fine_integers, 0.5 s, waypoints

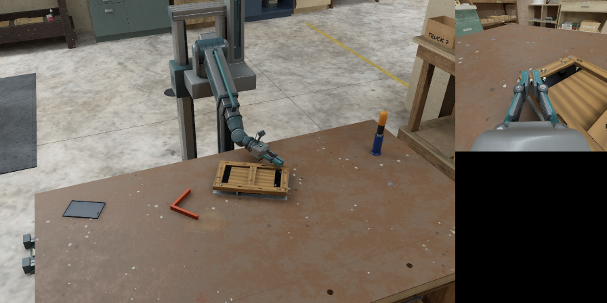R 690 122 63, 84 52 -17, 53 -85 3, 6. Base. Camera 2134 -567 1209, -79 25 -56, 31 95 -2
69026,12219,6293,-20877,-6312,-17713,626,0,0,0

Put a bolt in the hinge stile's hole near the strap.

69027,12219,5877,-20893,-6314,-17699,598,0,8,0
